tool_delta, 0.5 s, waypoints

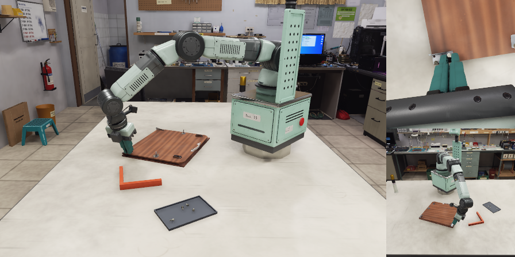R -247 450 1045, 14 92 36, 94 0 -35, 6. Camera 487, 0 33 94, 100 -1 0

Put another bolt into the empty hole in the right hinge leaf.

R499500504500500500501
